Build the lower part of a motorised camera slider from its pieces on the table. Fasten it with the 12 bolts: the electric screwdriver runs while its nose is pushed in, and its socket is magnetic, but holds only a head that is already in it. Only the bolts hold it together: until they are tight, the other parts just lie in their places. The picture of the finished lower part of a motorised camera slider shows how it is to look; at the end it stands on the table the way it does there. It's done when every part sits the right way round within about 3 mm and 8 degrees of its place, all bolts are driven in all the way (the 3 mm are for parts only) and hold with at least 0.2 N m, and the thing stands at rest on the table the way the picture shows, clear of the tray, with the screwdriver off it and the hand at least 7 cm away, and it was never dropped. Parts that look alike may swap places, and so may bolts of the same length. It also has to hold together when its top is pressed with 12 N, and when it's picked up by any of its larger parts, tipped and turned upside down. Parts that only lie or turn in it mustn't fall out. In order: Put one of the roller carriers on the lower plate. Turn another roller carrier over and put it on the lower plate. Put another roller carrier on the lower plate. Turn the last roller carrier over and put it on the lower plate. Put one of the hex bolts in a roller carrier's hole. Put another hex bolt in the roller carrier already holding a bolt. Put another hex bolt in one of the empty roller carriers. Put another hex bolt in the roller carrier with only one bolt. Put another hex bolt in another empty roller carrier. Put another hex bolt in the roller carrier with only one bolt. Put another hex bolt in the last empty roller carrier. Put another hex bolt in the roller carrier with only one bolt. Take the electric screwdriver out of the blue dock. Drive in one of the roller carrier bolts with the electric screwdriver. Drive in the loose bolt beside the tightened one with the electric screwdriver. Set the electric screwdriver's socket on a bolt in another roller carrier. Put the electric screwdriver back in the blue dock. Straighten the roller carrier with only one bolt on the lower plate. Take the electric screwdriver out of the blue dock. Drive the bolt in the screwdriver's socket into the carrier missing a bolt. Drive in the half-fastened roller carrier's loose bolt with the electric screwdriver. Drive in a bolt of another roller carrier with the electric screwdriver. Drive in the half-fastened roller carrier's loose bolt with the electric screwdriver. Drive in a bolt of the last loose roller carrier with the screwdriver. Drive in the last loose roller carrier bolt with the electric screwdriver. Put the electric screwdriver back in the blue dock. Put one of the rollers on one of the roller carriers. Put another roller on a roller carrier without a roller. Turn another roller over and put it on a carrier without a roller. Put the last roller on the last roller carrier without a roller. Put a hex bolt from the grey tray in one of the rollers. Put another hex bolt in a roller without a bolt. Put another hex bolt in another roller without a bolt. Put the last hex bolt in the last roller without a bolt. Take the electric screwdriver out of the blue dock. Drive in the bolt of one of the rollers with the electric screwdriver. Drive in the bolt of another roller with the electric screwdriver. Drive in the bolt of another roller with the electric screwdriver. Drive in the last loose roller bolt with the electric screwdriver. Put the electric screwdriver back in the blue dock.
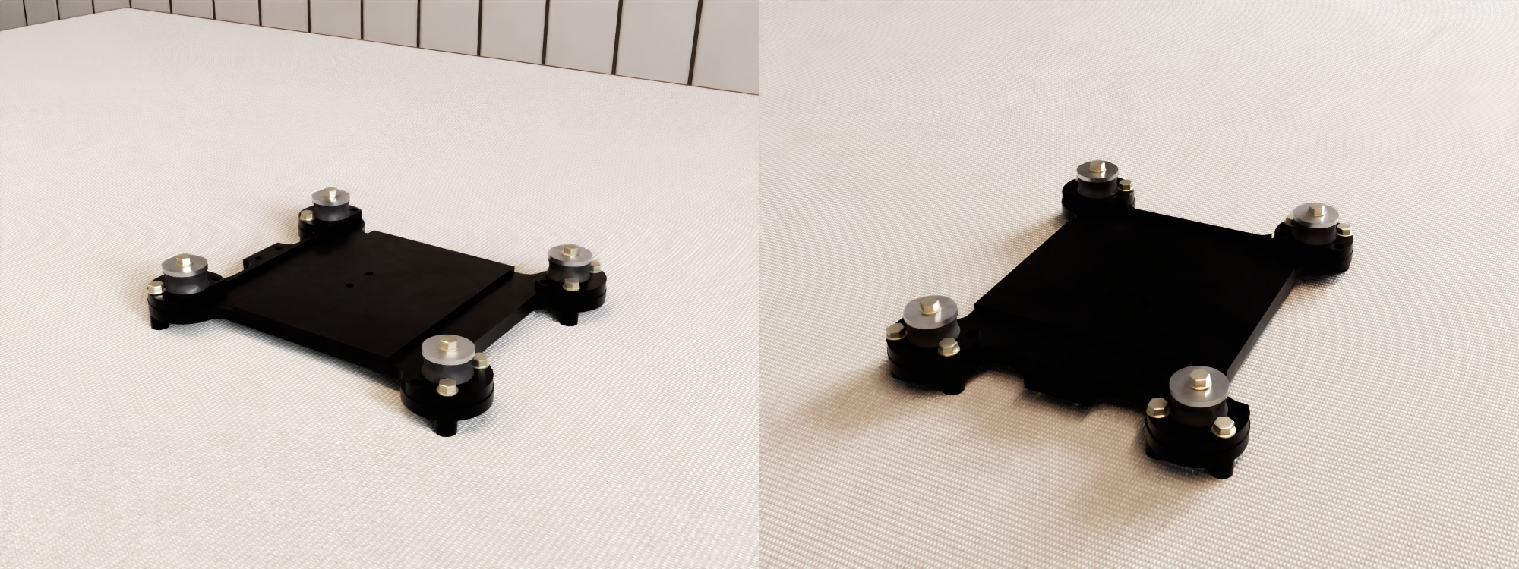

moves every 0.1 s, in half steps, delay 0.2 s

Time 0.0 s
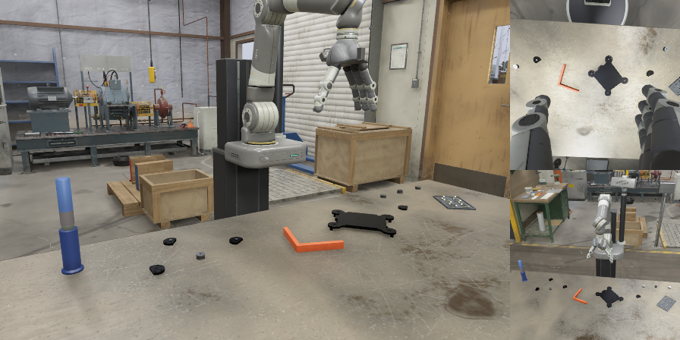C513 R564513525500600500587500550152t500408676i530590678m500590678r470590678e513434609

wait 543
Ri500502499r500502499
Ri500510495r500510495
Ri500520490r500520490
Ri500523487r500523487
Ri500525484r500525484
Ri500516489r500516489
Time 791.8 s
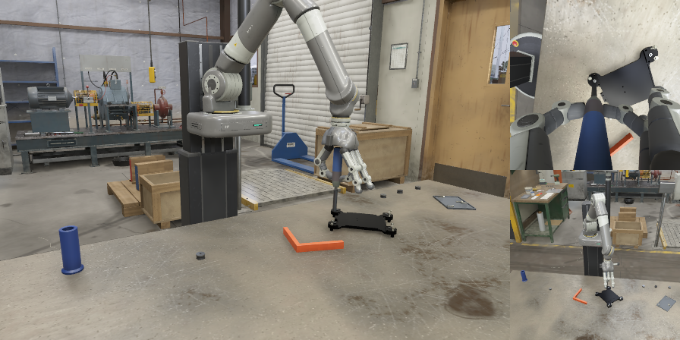C513 R567575545499600500572501430023t500474657i530603673m500520659r470595676e521424576

hold
hold
hold
hold
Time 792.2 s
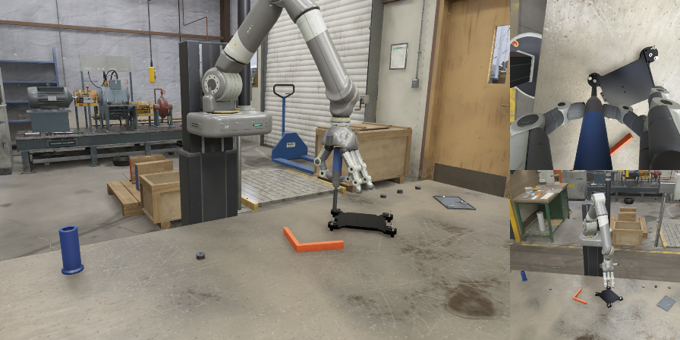C513 R567575545499600500572501430023t500474657i530603673m500520659r470595676e521424576

hold
R502518496504500505500
R511516488512500511500
R517514480517500517500
R520512478521500519500
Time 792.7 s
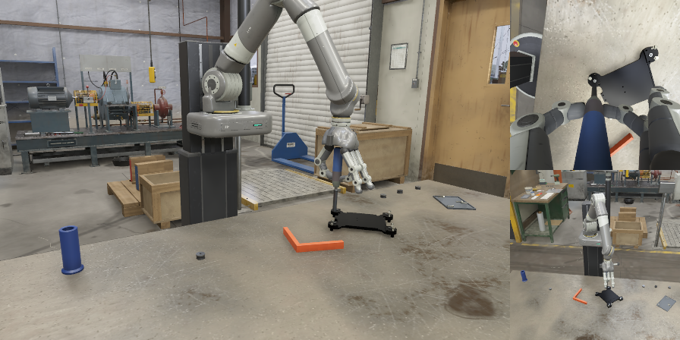C513 R567575545498600501572502430023t500474657i530603673m500520659r470595676e522425575

R523512478521500519500m500476486
R523514478521500522500
R523516478521500522500
R523518478520500520500
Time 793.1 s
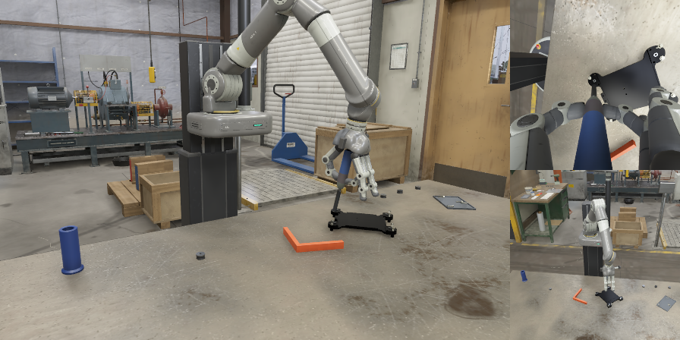C513 R571575541485598516570522432023t500474657i530603673m500520659r470595676e528434567

R519512482519500516500
R511502488512502511500
R503494495505502506500
R500488500t500516492
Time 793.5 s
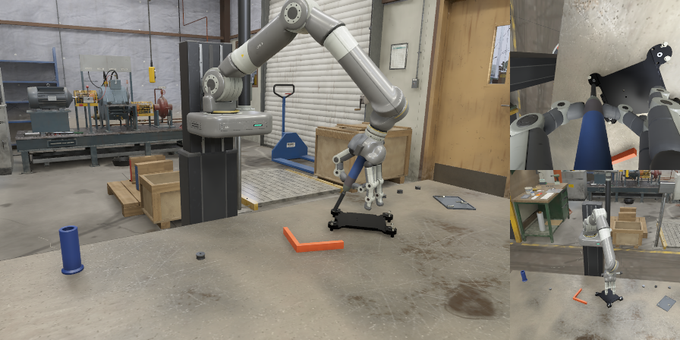C513 R575577536470591530565543437023t500474657i530603673m500520659r470595676e536449560

R500486500
hold
hold
hold
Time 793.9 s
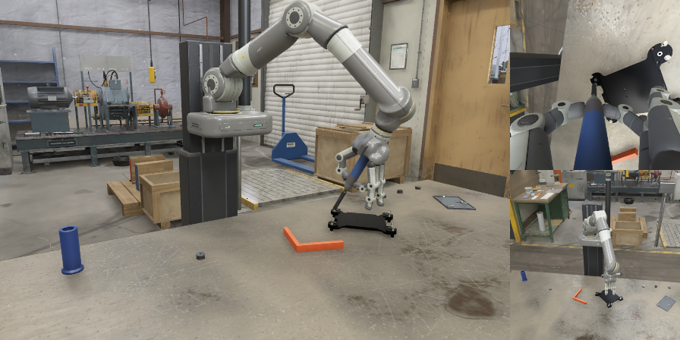C513 R576575536467589532564546438023t500474658i530603673m500520660r470595676e537450559

R500498500
hold
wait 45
R497492503496500495500m500475485
R489480509491500489500
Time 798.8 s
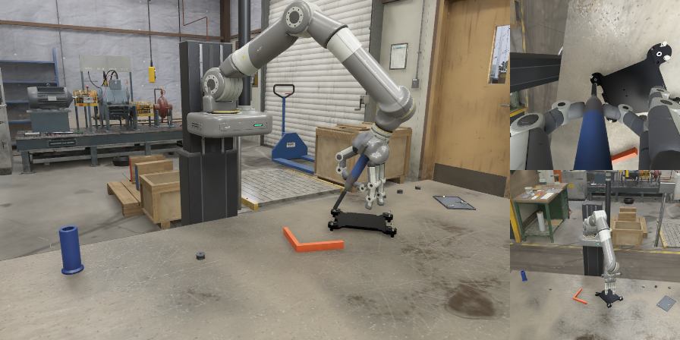C513 R576575536467589532564546438023t500474658i530603673m500520660r470595676e536450559

R480468520485502482500
R473464530478506477500
R471468537472512474500
R471480546470520473500
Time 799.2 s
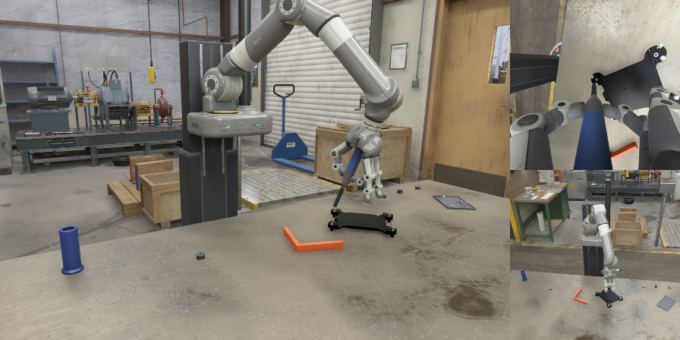C513 R572570540480595522567530432023t500474658i530603673m500520660r470595676e528435566

R473490549471524478500
R480496538479520484500
R488498523487512490500
R495498510493506495500
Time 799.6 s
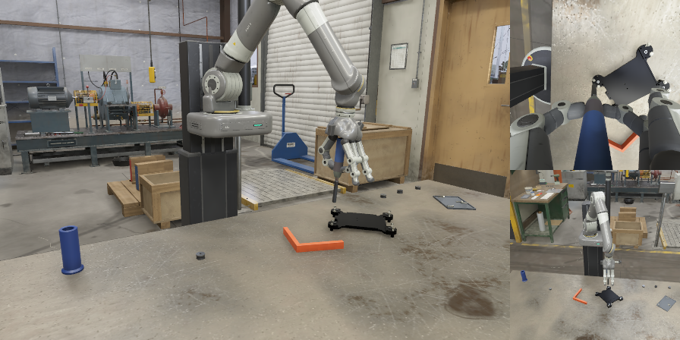C513 R567567549498600503558503419023t500474658i530603673m500520660r470595676e517420581

hold
R500498500501500502500
hold
hold
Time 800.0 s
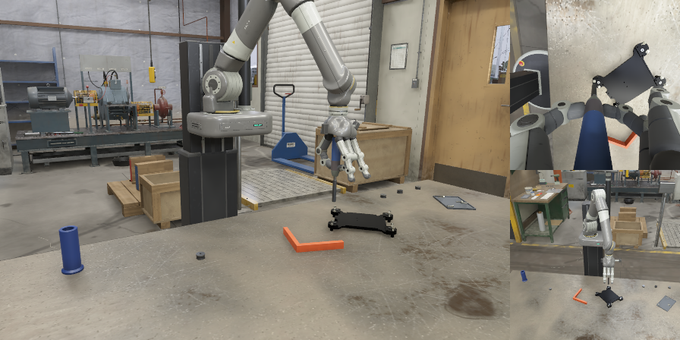C513 R567567550501600500556499417023t500474658i530603673m500520660r470595676e516419583

hold
hold
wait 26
R501502502
R508510506
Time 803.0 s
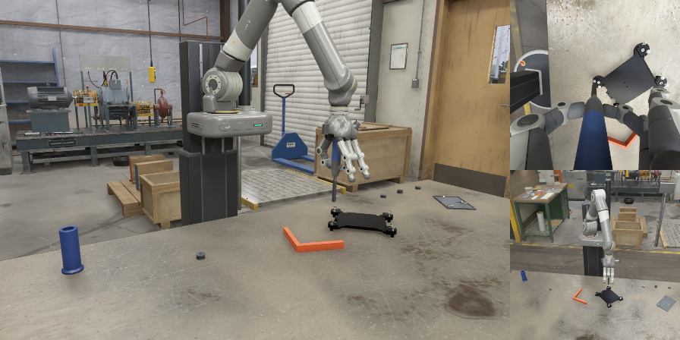C513 R567567550500600500556500417023t500474658i530603673m500520660r470595676e517419583

R509514508
R505510503
R501506502
R500502500
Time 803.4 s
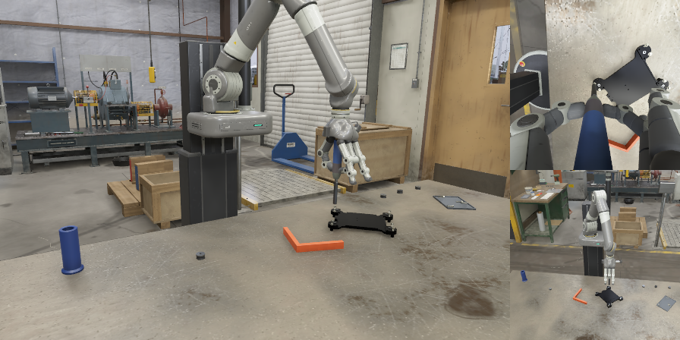C513 R568570551500600500556500417023t500474658i530603673m500520660r470595676e519420582

hold
hold
hold
hold
hold
hold
hold
hold
hold
hold
Rt500515493
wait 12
R500502500
R500506500e501508504
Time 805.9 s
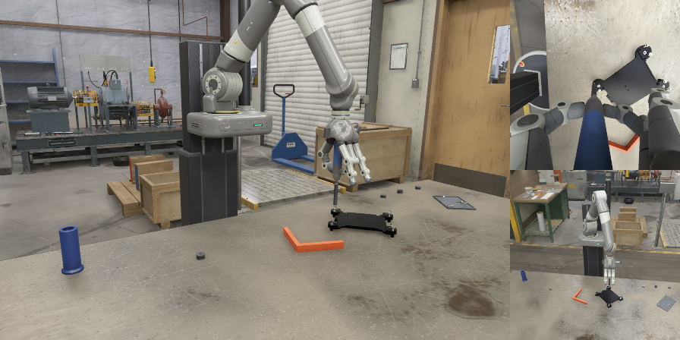C513 R568570551500600500556500417023t500474658i530603673m500520660r470595676e519421582

hold
hold
hold
hold
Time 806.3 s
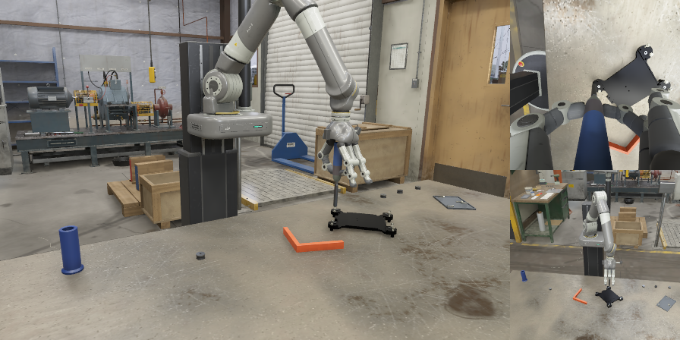C513 R568571551500600500556500417023t500474658i530603673m500520660r470595676e520422583

hold
hold
hold
hold
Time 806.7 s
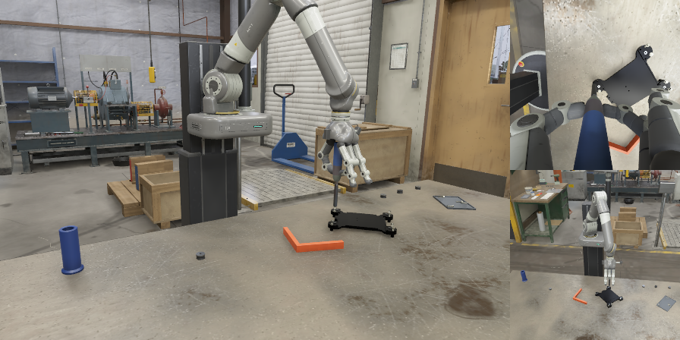C513 R568571551500600500556500417023t500474658i530603673m500520660r470595676e520422583

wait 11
Rm500475484
hold
hold
hold
hold
hold
hold
hold
hold
R498504501
R498508501
R498510501
hold
R500506500500500500500m500475485
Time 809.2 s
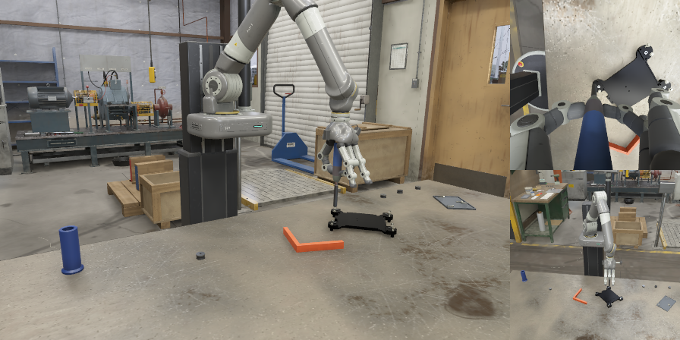C513 R568572551500600500556500417023t500474657i530603673m500520660r470595676e520422582

R500506500
hold
R500506500
hold
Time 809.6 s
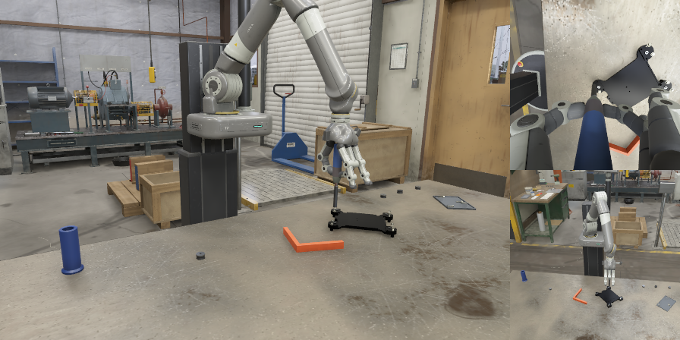C513 R568573551500600500556500417023t500474657i530603673m500520660r470595676e521423582

R498508501
hold
hold
hold
